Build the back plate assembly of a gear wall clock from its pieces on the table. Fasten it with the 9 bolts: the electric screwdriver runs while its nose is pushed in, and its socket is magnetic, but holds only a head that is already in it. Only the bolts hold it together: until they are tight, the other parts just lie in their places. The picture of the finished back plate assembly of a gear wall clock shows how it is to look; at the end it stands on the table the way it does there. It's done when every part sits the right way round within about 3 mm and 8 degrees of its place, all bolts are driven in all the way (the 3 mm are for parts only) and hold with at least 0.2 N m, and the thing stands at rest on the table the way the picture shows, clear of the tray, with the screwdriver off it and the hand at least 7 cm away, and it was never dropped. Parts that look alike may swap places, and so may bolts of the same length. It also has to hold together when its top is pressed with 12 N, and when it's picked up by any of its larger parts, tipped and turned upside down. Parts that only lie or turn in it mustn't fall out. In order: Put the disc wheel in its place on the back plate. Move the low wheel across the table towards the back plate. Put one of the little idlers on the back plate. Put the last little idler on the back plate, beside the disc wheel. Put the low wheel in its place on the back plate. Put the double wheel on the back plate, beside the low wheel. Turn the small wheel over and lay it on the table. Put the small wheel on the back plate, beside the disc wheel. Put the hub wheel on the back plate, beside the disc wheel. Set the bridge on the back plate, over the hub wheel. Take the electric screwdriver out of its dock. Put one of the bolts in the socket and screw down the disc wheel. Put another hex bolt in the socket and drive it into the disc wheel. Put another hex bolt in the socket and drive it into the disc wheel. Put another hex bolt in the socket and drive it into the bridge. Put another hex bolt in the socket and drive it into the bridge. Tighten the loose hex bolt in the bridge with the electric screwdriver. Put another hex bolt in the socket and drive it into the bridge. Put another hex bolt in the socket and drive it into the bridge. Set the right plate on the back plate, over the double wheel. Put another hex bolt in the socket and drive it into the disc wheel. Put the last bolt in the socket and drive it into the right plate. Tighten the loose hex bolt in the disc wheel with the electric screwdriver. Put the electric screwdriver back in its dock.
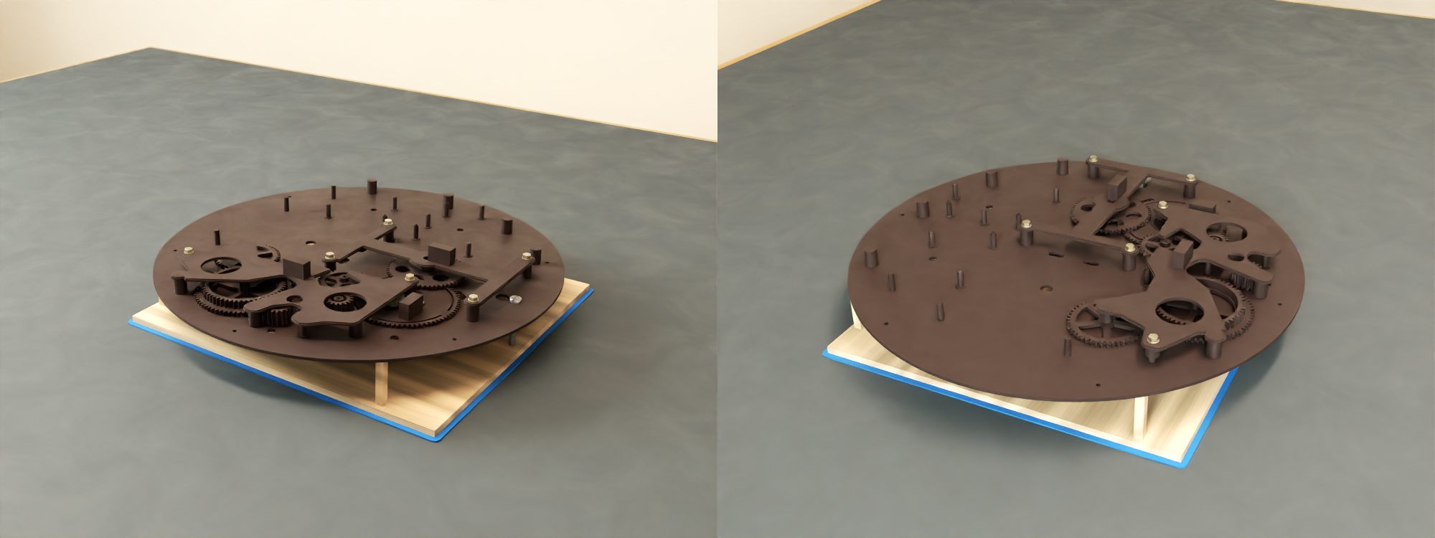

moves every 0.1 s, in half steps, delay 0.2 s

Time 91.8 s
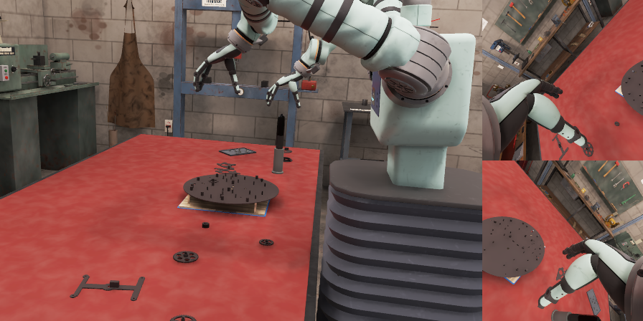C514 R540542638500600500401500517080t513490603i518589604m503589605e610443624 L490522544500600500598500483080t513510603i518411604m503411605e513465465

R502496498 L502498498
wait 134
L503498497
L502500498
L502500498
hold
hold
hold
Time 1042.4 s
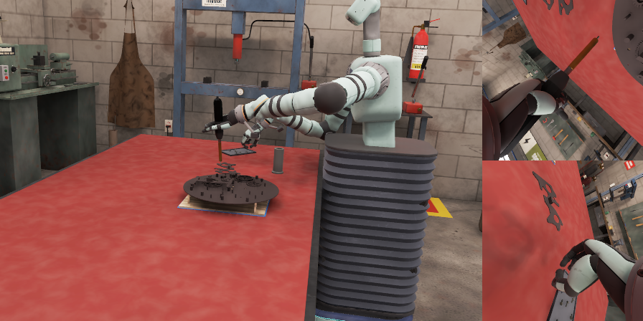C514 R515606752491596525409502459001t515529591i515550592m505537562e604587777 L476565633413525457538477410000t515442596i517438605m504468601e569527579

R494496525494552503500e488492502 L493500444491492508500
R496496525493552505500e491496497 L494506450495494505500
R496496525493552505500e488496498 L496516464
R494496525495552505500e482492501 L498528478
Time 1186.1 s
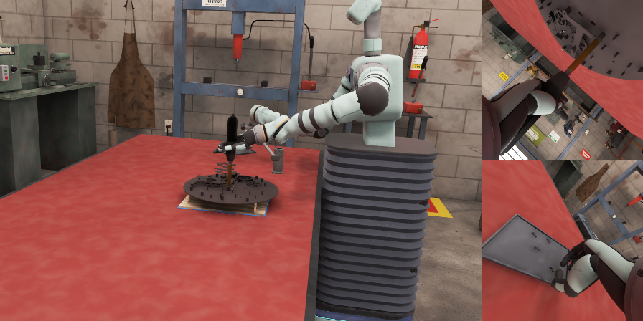C514 R515613777501600500468500595002t515528590i515551592m505536562e595583771 L491573592425517436560477423000t514442596i517438606m504469601e594526569

hold
hold
hold
L502504500
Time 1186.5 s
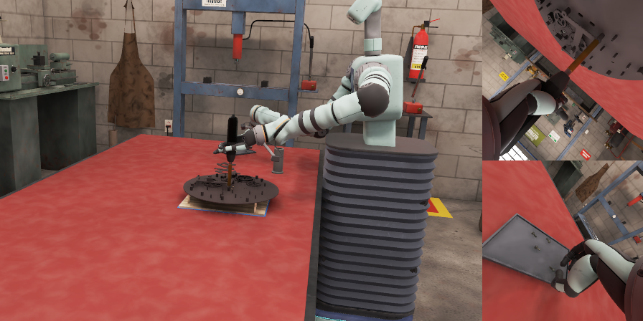C514 R515613778501600500468500595002t515528590i515551592m505536562e595583771 L491573592425517436560477423000t514442596i517438606m504469601e594526569

hold
L502502502
hold
hold
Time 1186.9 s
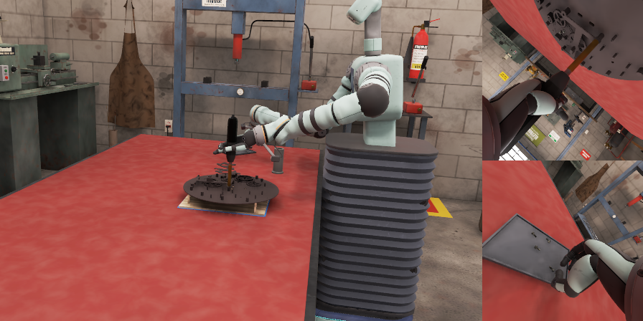C514 R515613778501600500468500595002t515528590i515551592m505536562e595583771 L491573592425517436560477423000t514442596i517438606m504469601e594527569

hold
hold
hold
hold
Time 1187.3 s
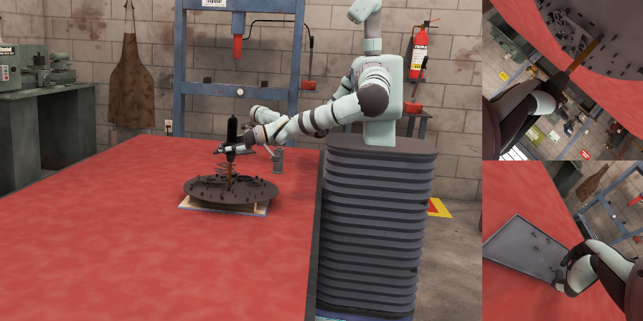C514 R515613778501600500468500595002t515528590i515551592m505536562e595583771 L491573592425517436560477424000t514442596i517438606m504469601e594527569

hold
hold
hold
hold
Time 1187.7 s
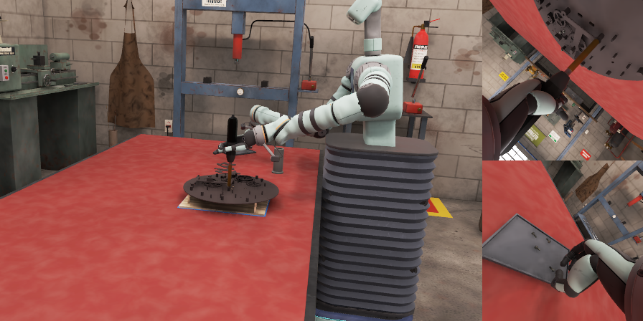C514 R515613778501600500468500595002t515528590i515551592m505536562e595583771 L491573592425517436560477424000t514442596i517438606m504469601e594527569

L504502499
hold
L502502502
hold
